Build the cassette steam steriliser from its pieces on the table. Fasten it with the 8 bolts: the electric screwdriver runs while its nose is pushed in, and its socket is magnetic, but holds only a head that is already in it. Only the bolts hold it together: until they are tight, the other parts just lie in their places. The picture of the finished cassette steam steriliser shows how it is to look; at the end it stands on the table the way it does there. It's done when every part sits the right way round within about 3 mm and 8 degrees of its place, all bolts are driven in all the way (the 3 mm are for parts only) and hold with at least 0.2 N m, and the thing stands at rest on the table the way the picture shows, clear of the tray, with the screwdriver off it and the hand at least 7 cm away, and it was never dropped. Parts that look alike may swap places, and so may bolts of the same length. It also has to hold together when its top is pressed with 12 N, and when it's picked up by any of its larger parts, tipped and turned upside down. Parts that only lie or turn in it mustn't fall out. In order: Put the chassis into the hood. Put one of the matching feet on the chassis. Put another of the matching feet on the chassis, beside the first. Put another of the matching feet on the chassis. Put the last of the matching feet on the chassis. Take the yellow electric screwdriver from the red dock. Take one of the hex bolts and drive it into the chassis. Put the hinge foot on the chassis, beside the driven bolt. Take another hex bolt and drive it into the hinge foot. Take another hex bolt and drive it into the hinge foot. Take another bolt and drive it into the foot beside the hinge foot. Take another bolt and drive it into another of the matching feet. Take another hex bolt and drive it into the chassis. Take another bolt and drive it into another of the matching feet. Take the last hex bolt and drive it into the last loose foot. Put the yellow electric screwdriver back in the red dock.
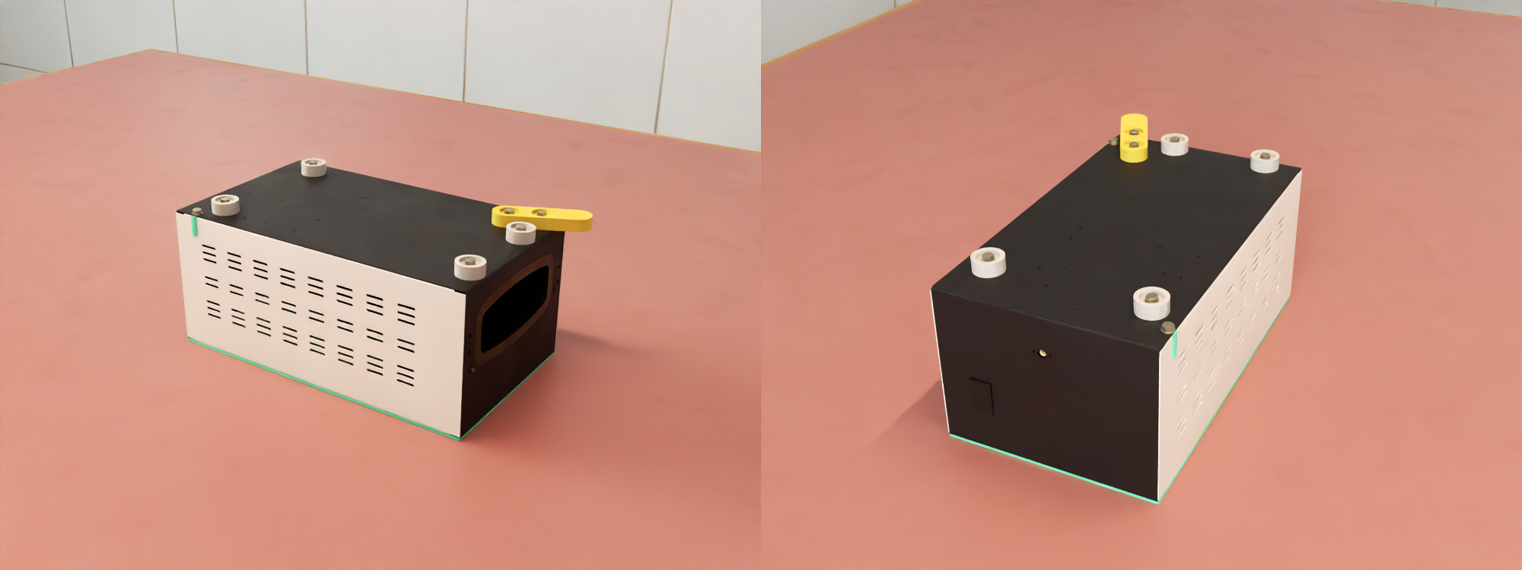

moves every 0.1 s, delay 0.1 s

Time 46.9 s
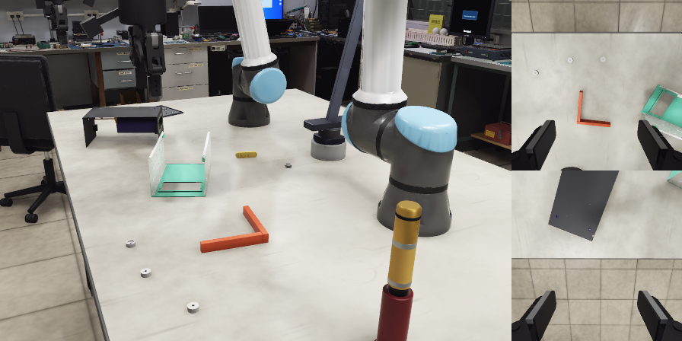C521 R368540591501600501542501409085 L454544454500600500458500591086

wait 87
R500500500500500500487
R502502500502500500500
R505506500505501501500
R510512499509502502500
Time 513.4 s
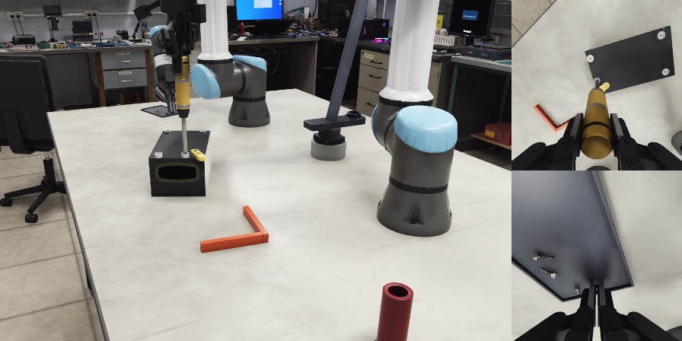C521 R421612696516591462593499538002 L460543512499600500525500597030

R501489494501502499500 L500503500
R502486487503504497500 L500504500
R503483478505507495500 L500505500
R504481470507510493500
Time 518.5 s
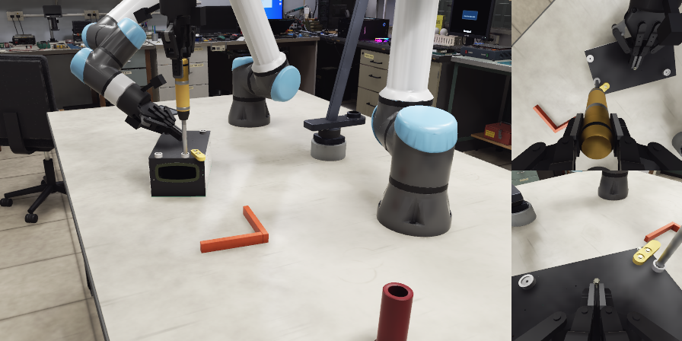C521 R453587537581555479474500403002 L460544512500600500525500597030

hold
hold
L500504500
hold
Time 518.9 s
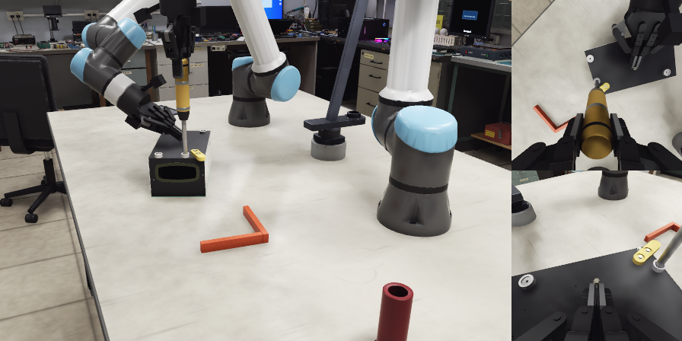C521 R453587537581555479474500403002 L460544512500600500525500597030

hold
hold
hold
hold
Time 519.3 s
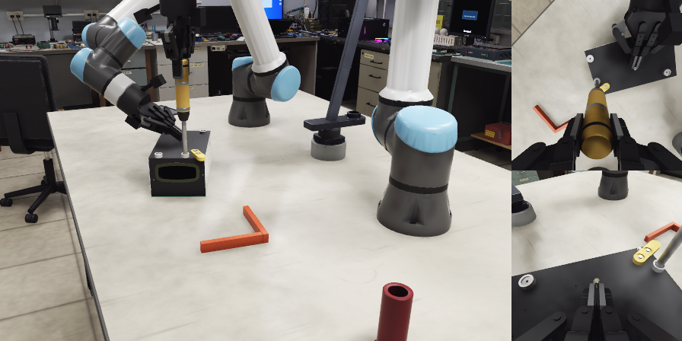C521 R453587537581555479474500403002 L460544512500600500525500597030

hold
L500503500
hold
hold
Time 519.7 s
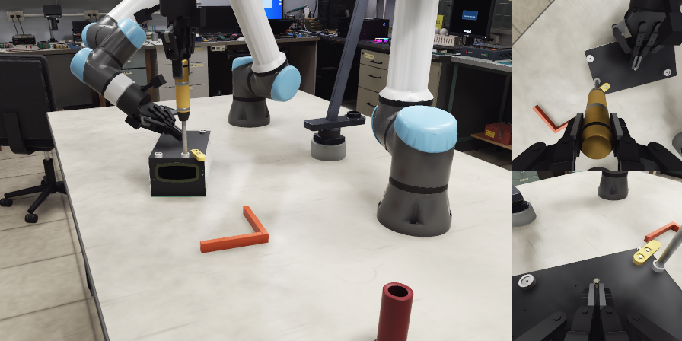C521 R453587537581555479474500403002 L460545512500600500525500597030

hold
hold
hold
hold
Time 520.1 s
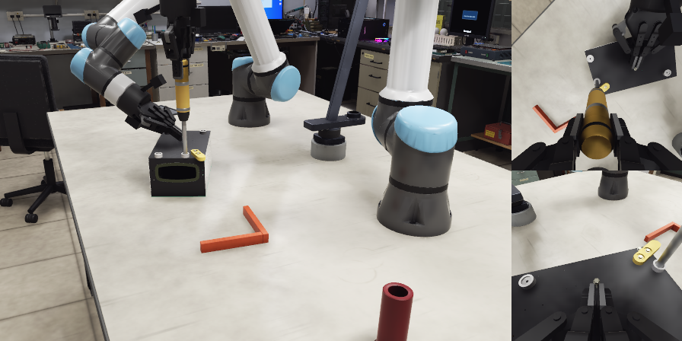C521 R453587537581555479474500403002 L460545512500600500525500597030

hold
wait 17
R500501500
R500503500
R500504500 L500502500
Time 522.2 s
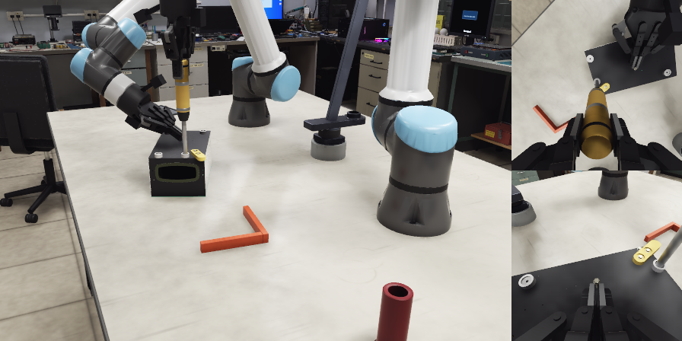C521 R453587537581555479474500403002 L460545512500600500525500597030

R500504500 L501501500
L501497500
L500493500
L499487502
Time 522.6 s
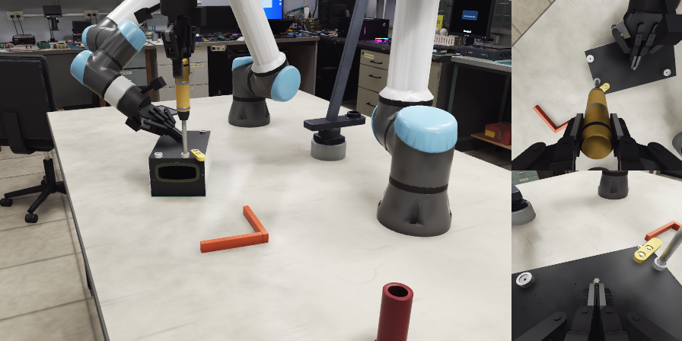C521 R453589537581555479474500403002 L460544512499600500525500597030

L499479505
L498477512500499500500
L497479520500498500500
L496483530500498500500
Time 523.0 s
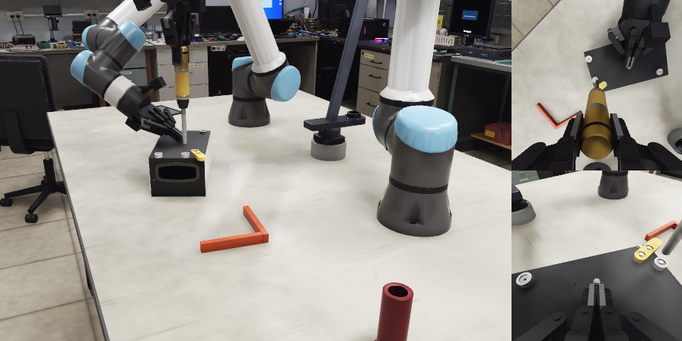C521 R453589537581555479474500403002 L459538514499600500525500597030

R501499500 L494489536500498500500
R501498500 L494496536500498500500
R500496500 L496501533501498500500
L497504523501498500500
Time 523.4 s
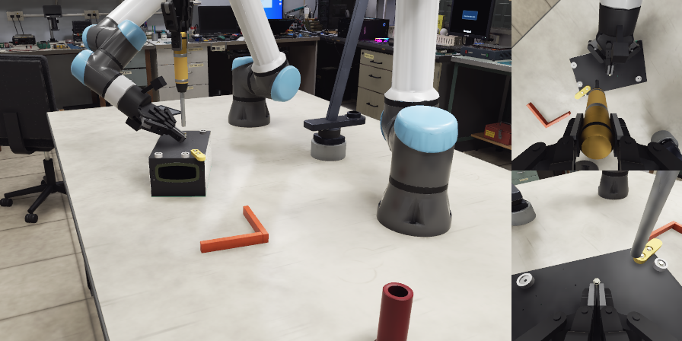C521 R453588537581555479474500403002 L457532529499600499522501598030

R500498500 L498506515
L499506507
L500505502
L500503500
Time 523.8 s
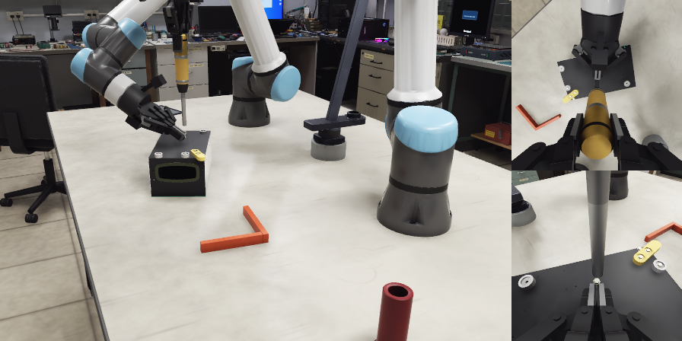C521 R453587537581555479474500403002 L456534536500600499520501598030

hold
hold
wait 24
L500500500
L500501500
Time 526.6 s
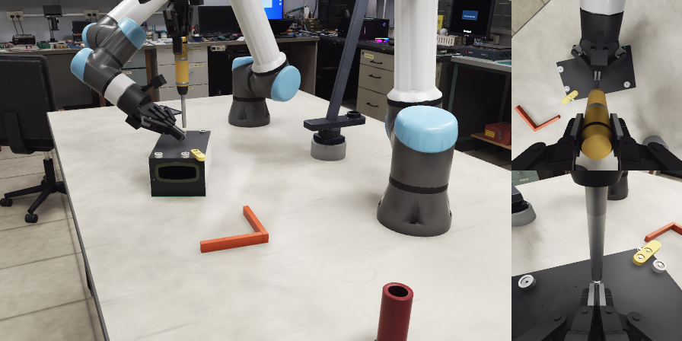C521 R453587537581555479474500403002 L456535536499600500520500598030

L501503500
L501504500
L500504500500502500500
L500503500500506500500
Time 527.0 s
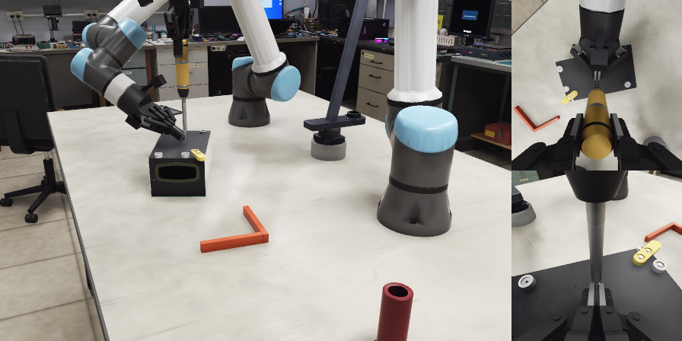C521 R453587537581555479474500403002 L456537536500600500520500598030

L500503500500512500500
L500501500500520500500
L500500500500525500500
L500499500500527500500
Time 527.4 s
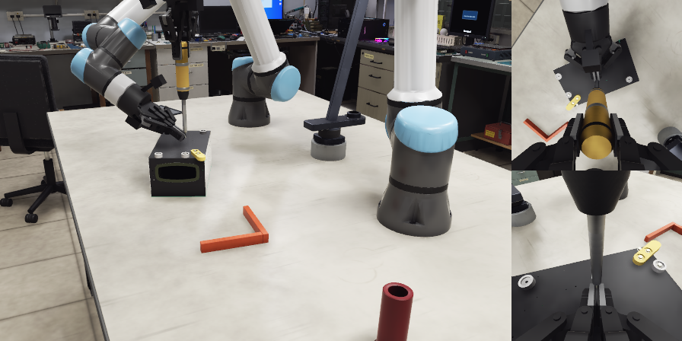C521 R453587537581555478474500403002 L456538536500600500542500591030

R500499500 L500499499500528500500
L500499499500528500500
L500500500500527500500
L500500500500527500500
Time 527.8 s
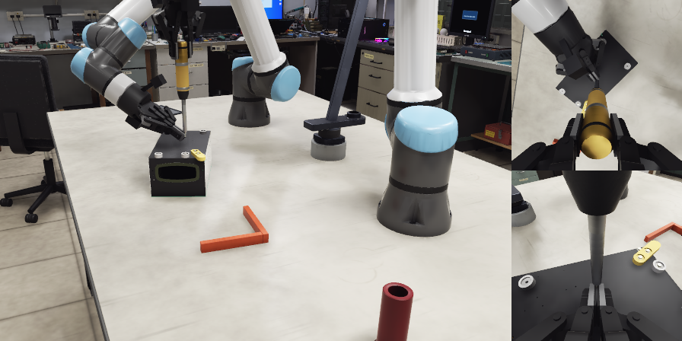C521 R453587537580555478474500403002 L456538536500600500576500565030

L500500500500527500500
L500500500500528500500
L500500500500526500500
L500500500500520500500
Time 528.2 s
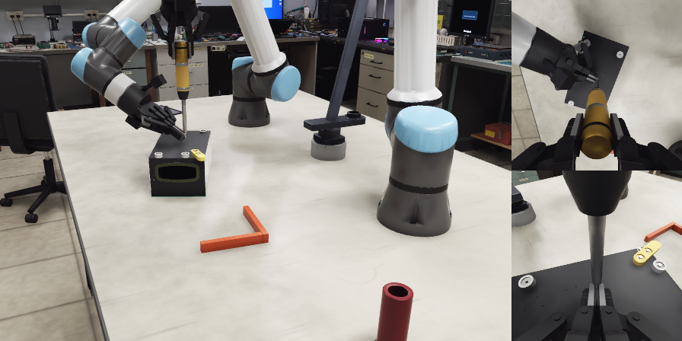C521 R453587537580555479474500403002 L456538536500600500594500534030

L500500500500513500500
L500500500500506500500
L500500500500501500500
L500500500500496500500
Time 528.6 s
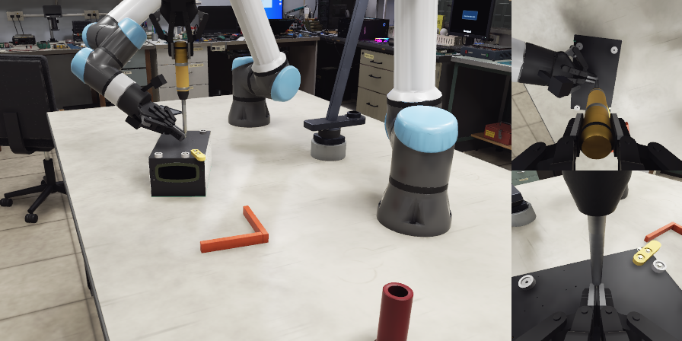C521 R453587537580555479474500403002 L456538536500600500599500513030

L500500500500494500500
hold
L500500500500498500500
hold
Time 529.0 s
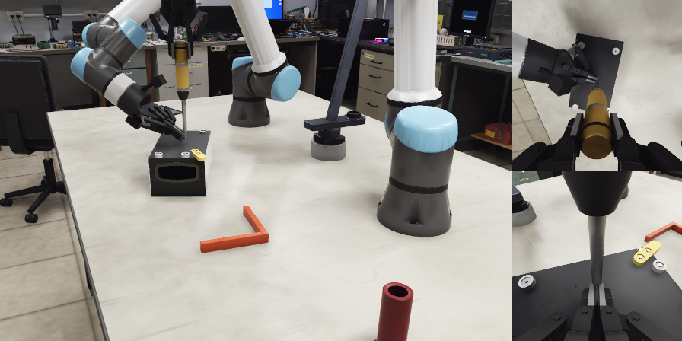C521 R453587537580555479474500403002 L456538536500600500598500519030

hold
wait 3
R500500500500500500514
R500500500500500500504
hold
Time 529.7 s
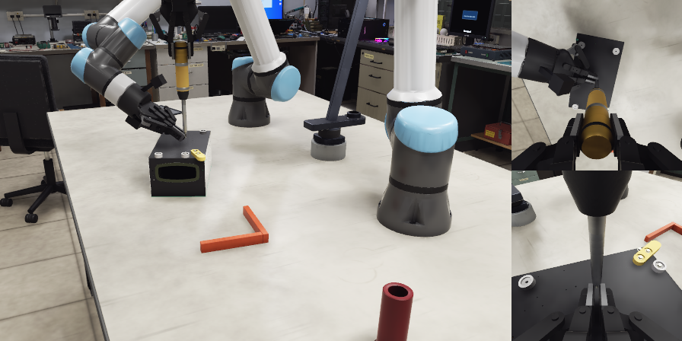C521 R453587537580555479474500403020 L456538536500600500598500520030

hold
hold
hold
hold
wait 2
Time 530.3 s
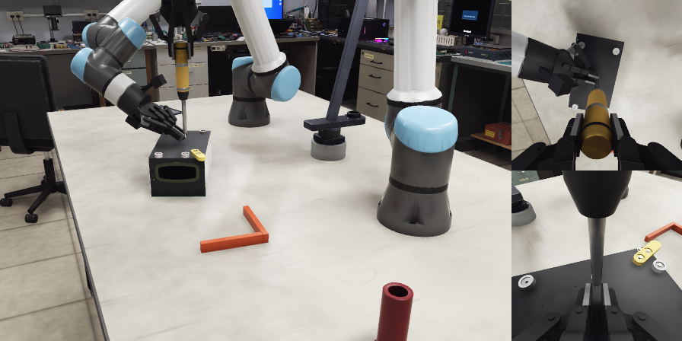C521 R453587537580555479474500403010 L456538536500600500598500520030

hold
hold
hold
hold
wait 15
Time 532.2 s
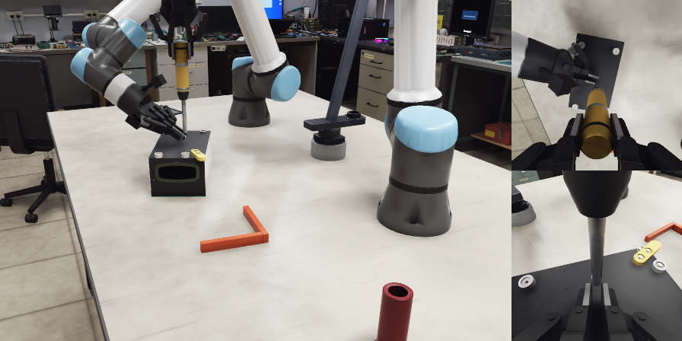C521 R453587537580555479474500403010 L456538536500600500598500520030

R499499501 L500498500
R497498501 L500496500
R493495502 L500493500
R490491502 L500489498
R487487505500501500500 L498485494
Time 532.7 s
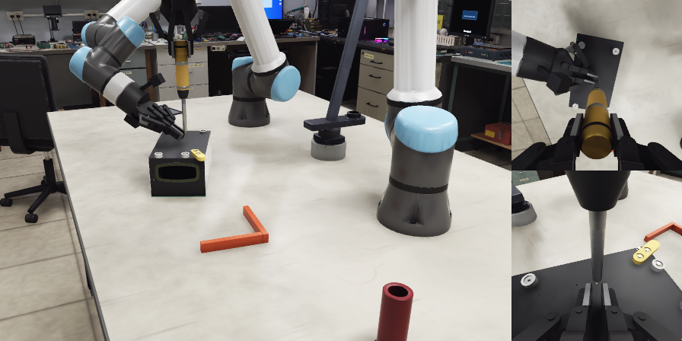C521 R452586537580555479474500403010 L456537536500600500598500520030

R486485510502502500500 L494482488
R485485516504505499503 L490483481
R484487524506509499500 L485487473
R486490533509512499500 L483494468
